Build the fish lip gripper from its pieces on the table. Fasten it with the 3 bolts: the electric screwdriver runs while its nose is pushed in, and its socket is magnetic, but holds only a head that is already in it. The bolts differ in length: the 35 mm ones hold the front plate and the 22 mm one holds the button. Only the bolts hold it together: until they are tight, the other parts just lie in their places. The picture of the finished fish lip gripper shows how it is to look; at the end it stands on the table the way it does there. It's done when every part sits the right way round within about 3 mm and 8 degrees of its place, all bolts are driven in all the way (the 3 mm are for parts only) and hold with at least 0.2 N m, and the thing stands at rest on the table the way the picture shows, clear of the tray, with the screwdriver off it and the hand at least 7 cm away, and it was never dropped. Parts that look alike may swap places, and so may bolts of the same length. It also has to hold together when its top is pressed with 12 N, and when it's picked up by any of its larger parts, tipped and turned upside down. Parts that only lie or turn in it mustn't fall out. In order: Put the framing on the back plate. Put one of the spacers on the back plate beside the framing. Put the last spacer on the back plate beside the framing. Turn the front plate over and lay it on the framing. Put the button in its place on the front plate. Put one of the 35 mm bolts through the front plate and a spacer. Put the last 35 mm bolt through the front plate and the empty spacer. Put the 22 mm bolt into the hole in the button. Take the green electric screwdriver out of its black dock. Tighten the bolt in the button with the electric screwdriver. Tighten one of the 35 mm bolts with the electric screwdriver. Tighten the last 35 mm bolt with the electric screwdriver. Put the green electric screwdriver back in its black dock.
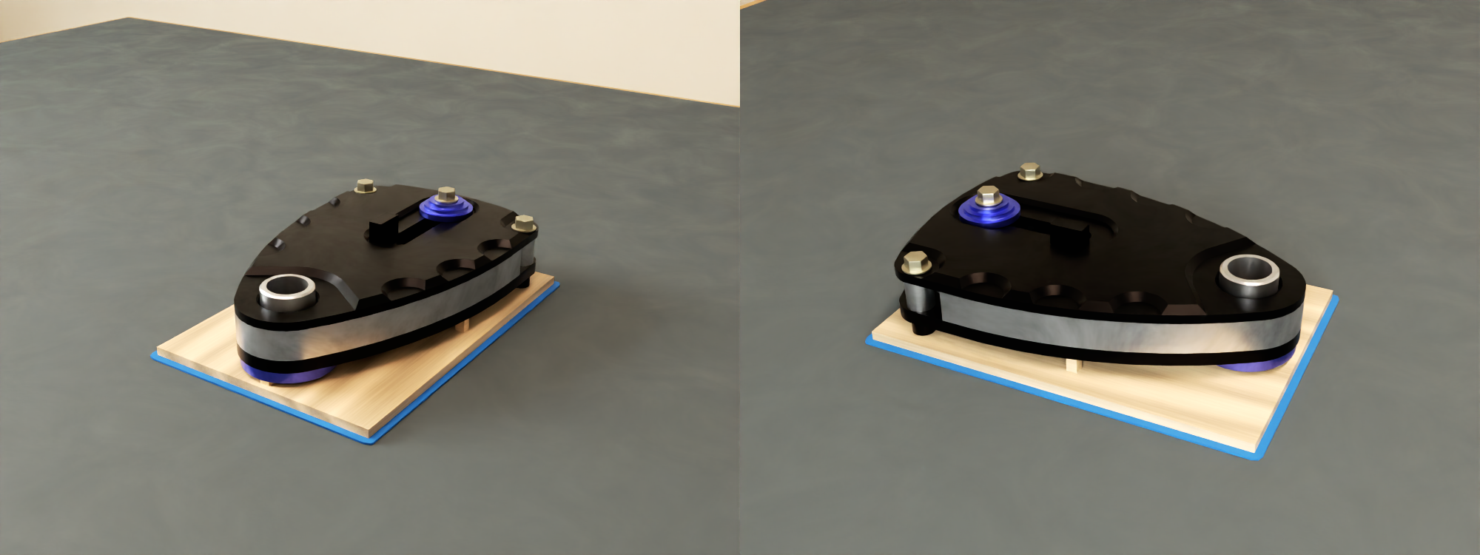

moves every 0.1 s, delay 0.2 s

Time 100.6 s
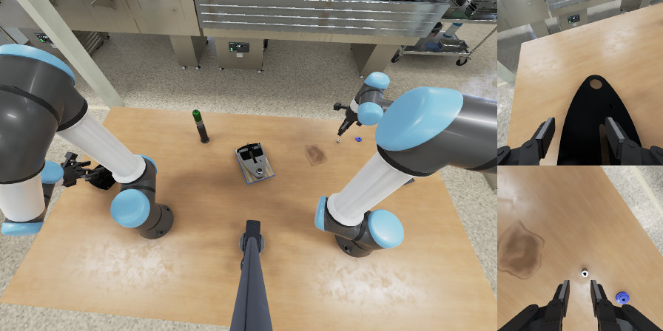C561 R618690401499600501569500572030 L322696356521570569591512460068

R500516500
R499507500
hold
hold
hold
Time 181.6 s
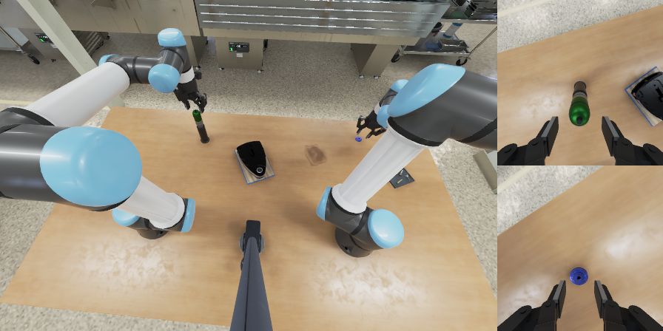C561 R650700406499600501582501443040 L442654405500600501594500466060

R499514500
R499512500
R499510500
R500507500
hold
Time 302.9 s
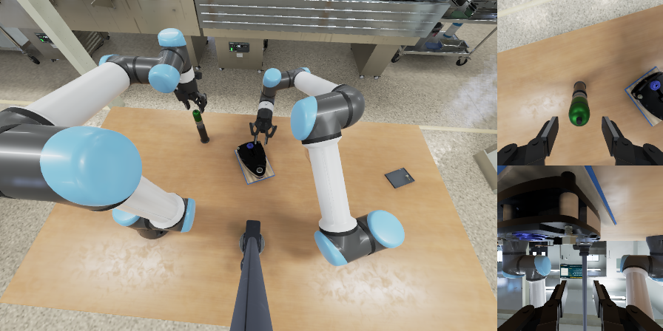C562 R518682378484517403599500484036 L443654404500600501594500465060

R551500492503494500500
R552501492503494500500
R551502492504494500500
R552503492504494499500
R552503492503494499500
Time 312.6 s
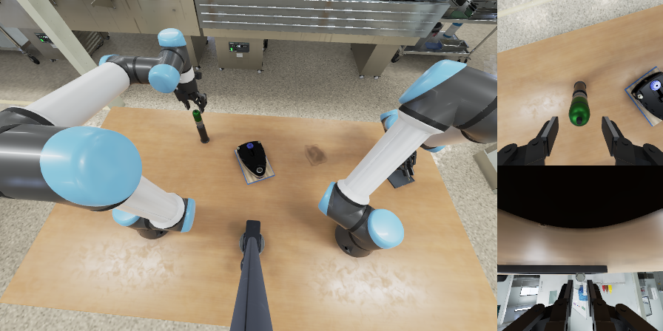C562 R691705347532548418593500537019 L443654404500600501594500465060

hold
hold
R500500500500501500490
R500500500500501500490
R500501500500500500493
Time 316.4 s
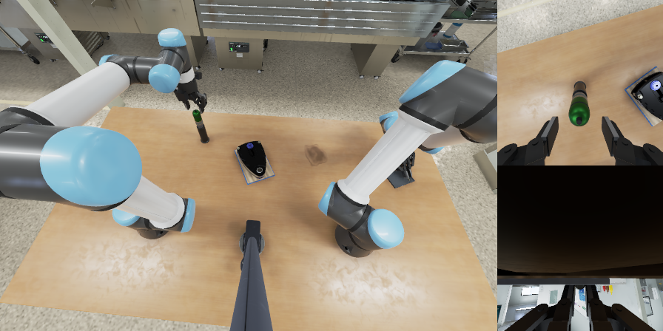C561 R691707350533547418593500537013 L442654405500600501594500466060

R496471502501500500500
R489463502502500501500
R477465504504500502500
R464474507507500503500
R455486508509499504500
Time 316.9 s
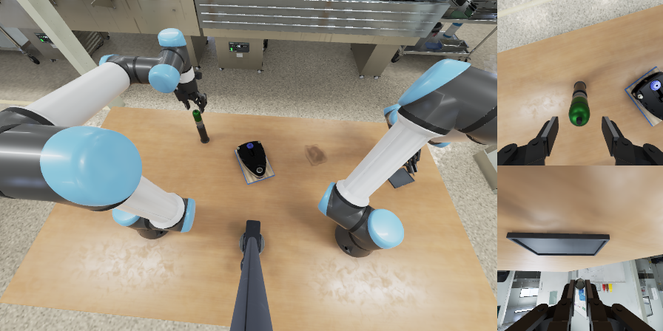C562 R687693347532550420593500537013 L443654404500600501594500465060

R451494509510499505500
R450498510510500505500
R450498511510500505500
R449498510510500505500
R448498508510500505500
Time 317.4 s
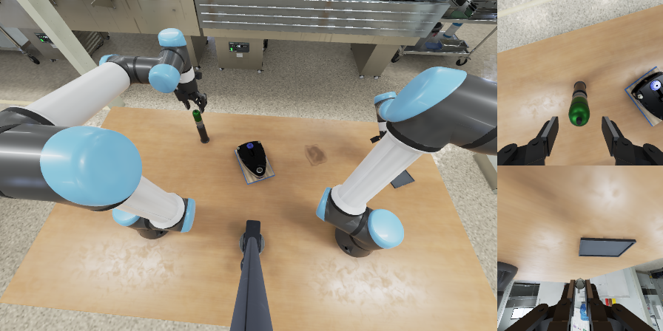C562 R662687352530565430592499539013 L443654404500600501594500465060

R448499508510500505500
R448499509510500506500
R449499510510500506500
R450499511510500506500
R449499510510499506500
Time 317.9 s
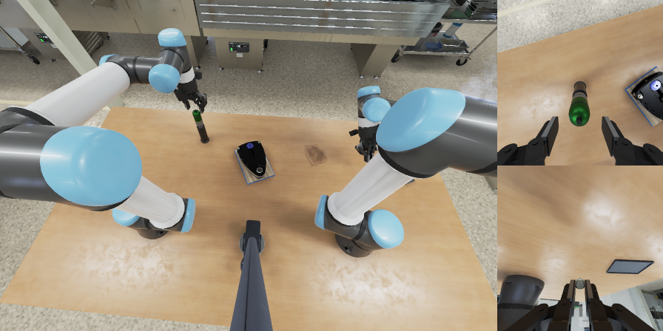C561 R633686361526579444591499541013 L442654405500600501594500466060

R449498509511500505500
R449498510511500505500
R449497510510499506500
R448498510510499506500
R447498511510500506500
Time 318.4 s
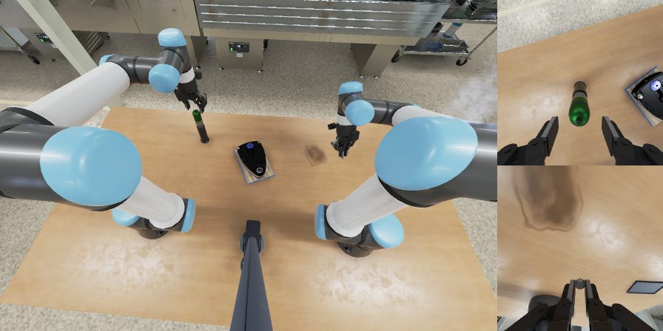C561 R605685366520590461590499543013 L442654405500600501594500466060

R448498511510500506500
R448498510510499506500
R449499510510499506500
R449499510510499506500
R448498510510499507500
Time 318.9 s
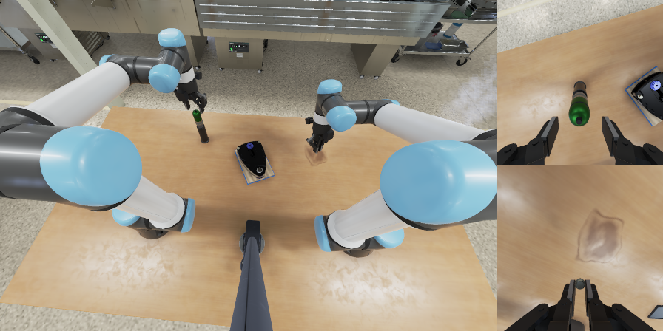C561 R576683371511597478590499544013 L442654405500600501594500466060

R449498510511500507500
R448498509511500506500
R448497508510499506500
R448496509510499506500
R447497511510499506500
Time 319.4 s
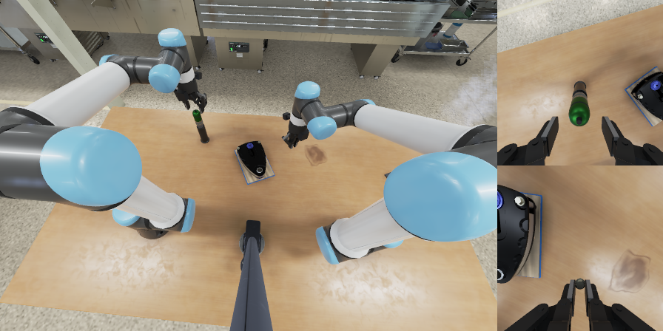C562 R549682374502600497590500545013 L443654404500600501594500465060

R447499511510499506500
R449500511510499506500
R450500511510499507500
R451501511510499507500
R459505508508499505500
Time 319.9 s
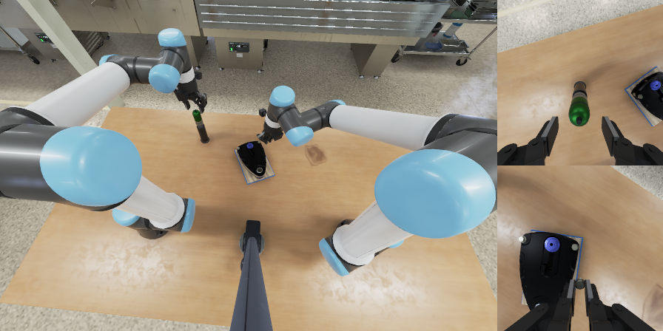C562 R520680380492599515589500546013 L443654404500600501594500465060

R470513506506499504500
R483519504504500503500
R493521502
R498515501
R500507501
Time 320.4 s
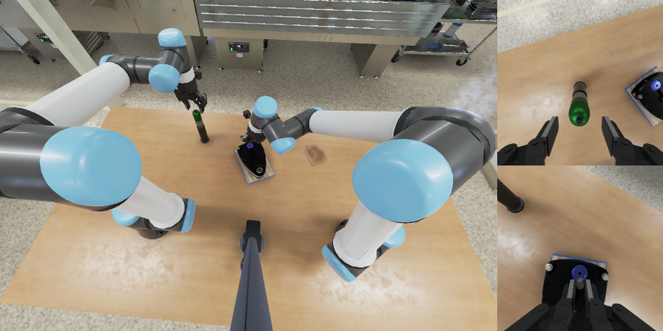C561 R503686385486596525588501548013 L442654405500600501594500466060

R500502500
hold
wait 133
R500501501501500500500
R499502501
R499502501
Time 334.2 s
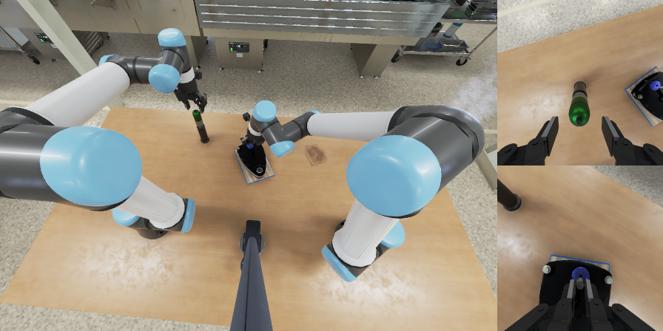C561 R503689385485596525588501548013 L442654405500600501594500466060

R500502500
R500502500
R500502500
R500503500
R500503500
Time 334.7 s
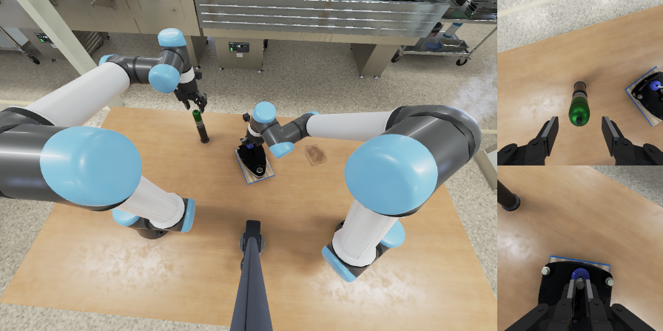C561 R503690386485595526588500548013 L442654405500600501594500466060

R500503500
R500503500
R500502501
hold
hold
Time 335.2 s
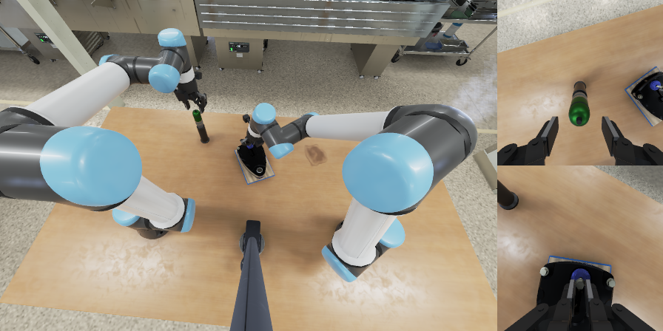C561 R503691386485595526588500548013 L442654405500600501594500466060

hold
R500500499
hold
R501500499
R501501500
hold
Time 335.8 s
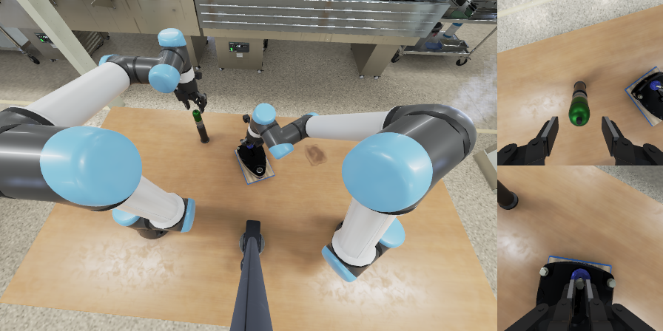C561 R503691385485595526588500548013 L442654405500600501594500466060

R500503500
R500504500
R499505500
R499504500
R500504500
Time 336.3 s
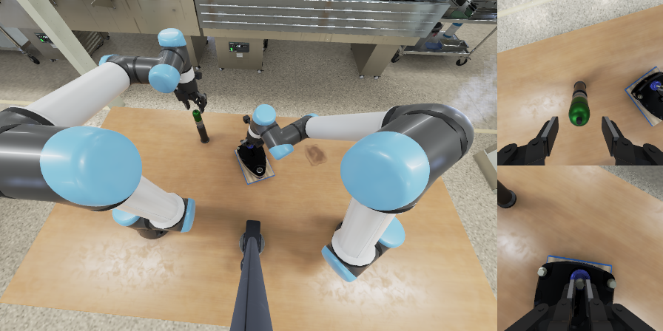C562 R504693384486595526588500547013 L443654404500600501594500465060

R501503500
R501503500
R500502501
R500502501
hold
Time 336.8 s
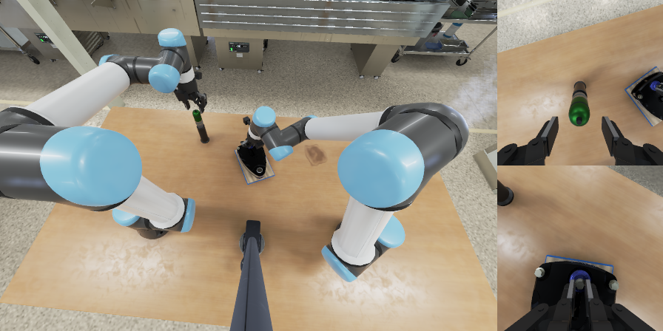C561 R503695385485595526588501548013 L442654405500600501594500466060

hold
hold
hold
hold
hold
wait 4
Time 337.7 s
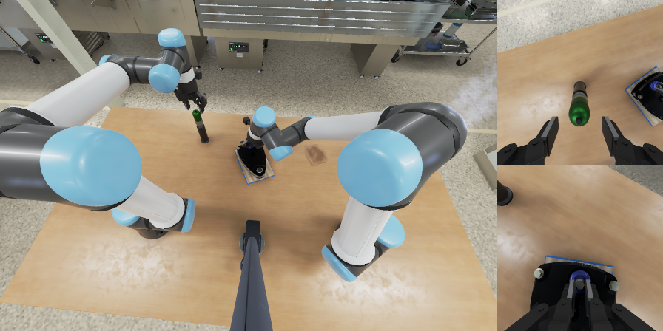C561 R503695386485595526588501548013 L442654405500600501594500466060

hold
hold
hold
hold
hold
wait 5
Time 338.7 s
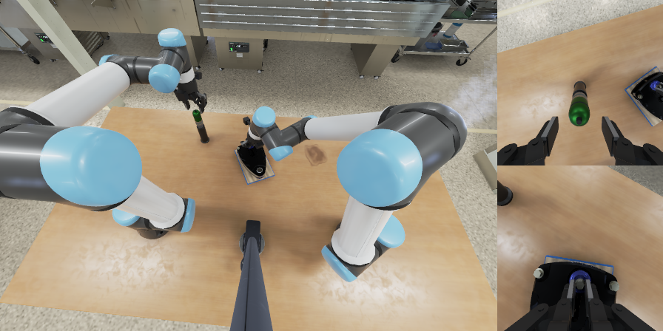C561 R503695386485595526588501548013 L442654405500600501594500466060

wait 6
R500499500
R499498500
R499498500501500500500
R500499500501500501500
R500499500501500501500
hold
R500501500
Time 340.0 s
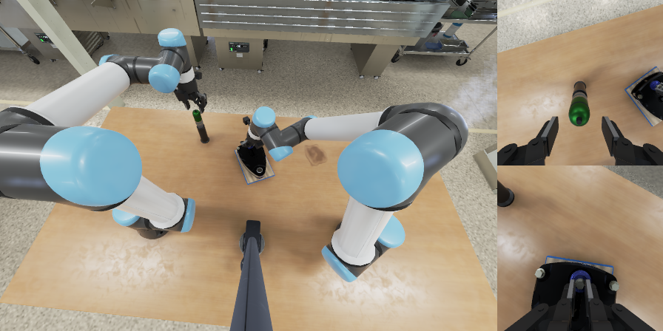C561 R503695386485595527588501548013 L442654405500600501594500466060

R500502500
R500502499
R500502499
hold
R500501500
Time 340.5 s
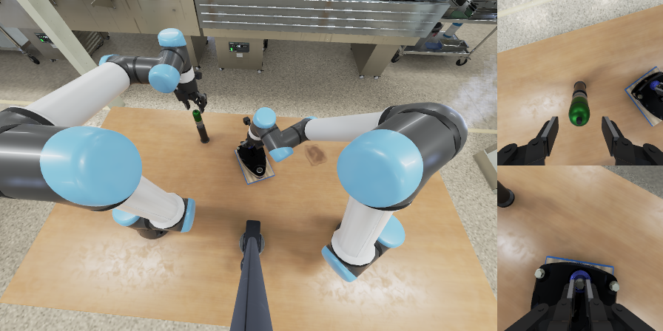C561 R503695386485595527588501548013 L442654405500600501594500466060

hold
hold
hold
hold
hold
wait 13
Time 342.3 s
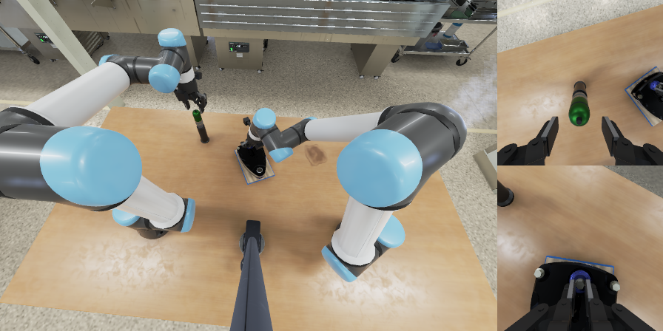C561 R503695385485595527588500548013 L442654405500600501594500466060

hold
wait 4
R500501500500500500515
R500501500500500500509
hold
hold
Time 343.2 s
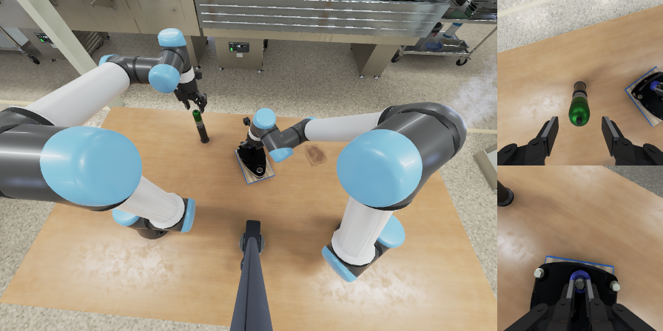C561 R503695385485595527588500548027 L442654405500600501594500466060

hold
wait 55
R500497500 L500502500500500500490
R499487500 L500508501
R502476500 L499514501
R512470499498500499500 L499518501
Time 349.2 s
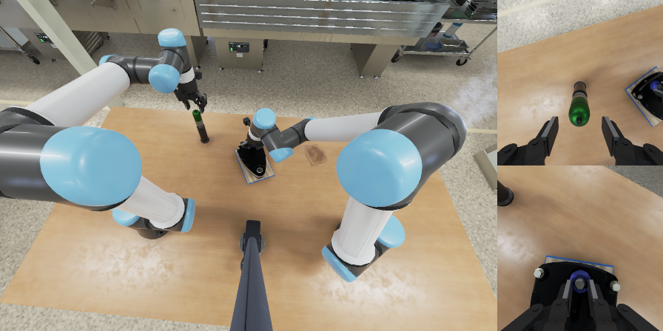C562 R504695384485595528588500547022 L443655404500600501594500465060

R525471499497500498500 L500519500
R537480498496500498500 L501519499
R546490496495500498500 L501518499
R551496495494500497500 L500517500
R552497496494500496500 L500513500
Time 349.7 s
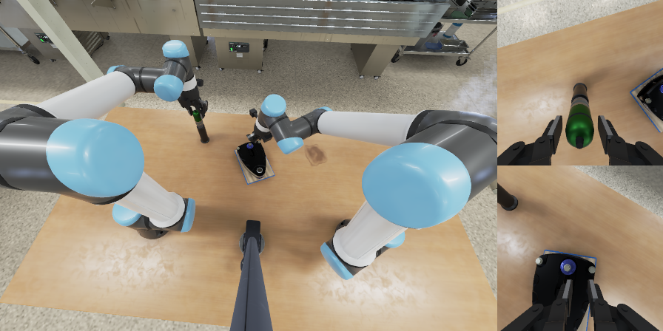C561 R513682385486596524588500548022 L442664405500600501594500466050

R551496496494500496500 L500507500
R552495496494500496500 L500502500500500500460
R552495497494500496500 L500500500500500500460
R551496497494500496500 L500499500500500500460
R551496496494500496500 L500500500500500500490
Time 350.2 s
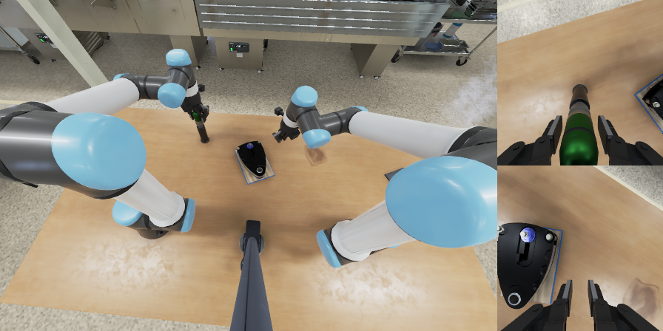C561 R541679382491599514588501548022 L442670405500600501594500466047

R551496494494500496500 L500500500500500500490
R549496495495500496500 L501500500500500500490
R543497496495500497500
R534499497496501497500
R524499498497501497500 L500500500
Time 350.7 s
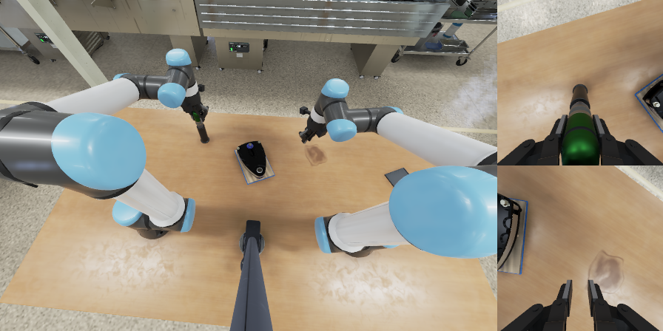C561 R569677380496600505588501548022 L441670405500600501594500466035

R512499499498500498500
hold
hold
R500501500
hold
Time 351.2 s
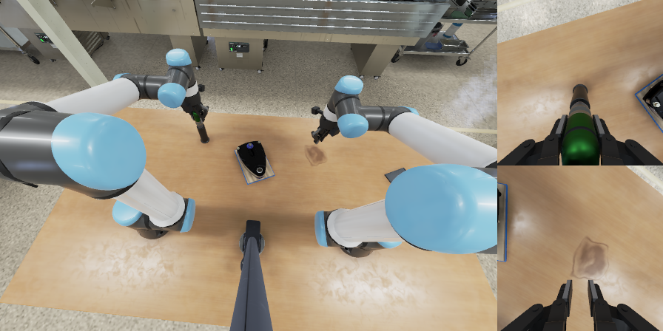C561 R580676379499600501588501548022 L441670405500600501594500466035

hold
L500497500
L500492500
L500483500
L500472501
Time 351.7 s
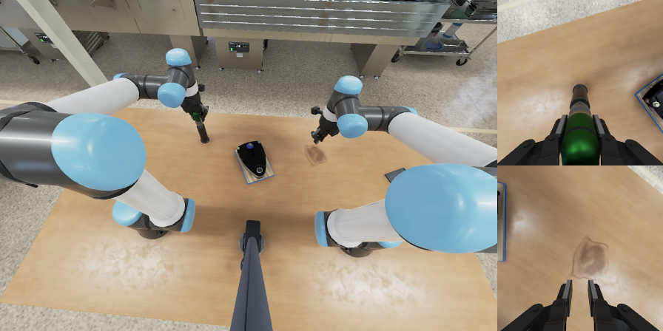C562 R580676377499600500588500547022 L442669404500600500594500465035

L500465501
L500460501
L500457500
L500455501
L505456500500501500500
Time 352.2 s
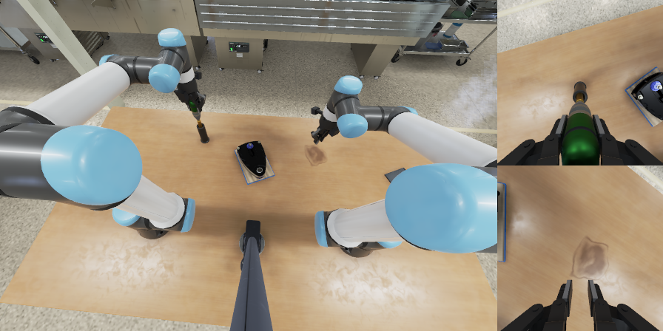C562 R580676377499600500588500547022 L442652404500600501594500465035

L514460497500504500500
L526471492499507500500
L539488488499509500500
L547501486500511500500
L549504485500512500500
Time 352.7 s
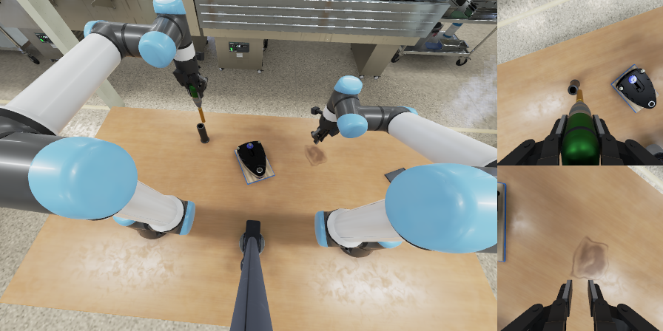C561 R580676379500600500588500548022 L450633403500600501591500459035

L549503484500512499500
L548504485500512499500
L548504486500512499500
L549504485500512499500
L548505484500512499500
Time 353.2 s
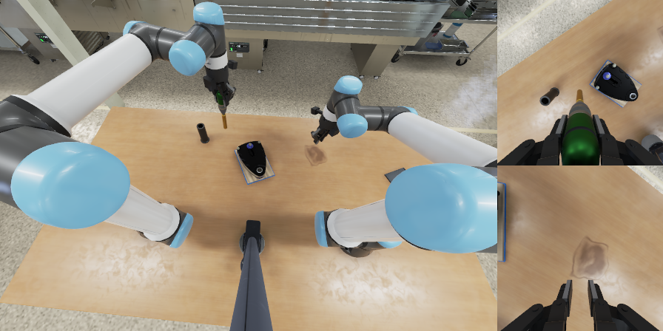C562 R580676377500600500588500547022 L478635393499600501579501439035

L545508486500511499500
L537513489500509499500
L524519493500506499500
L513522496500503499500
L506520499
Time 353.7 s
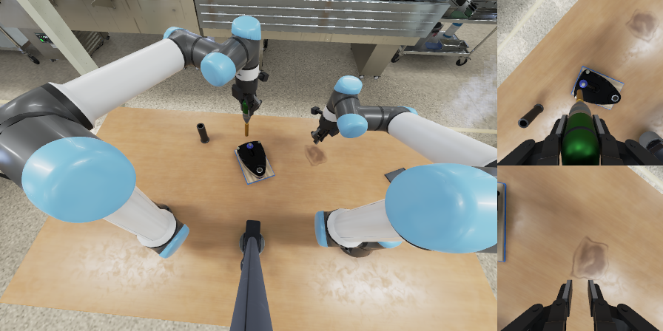C561 R580676379500600500588500548022 L500640387500600501566501425035

L502513501
L500506501
hold
hold
hold
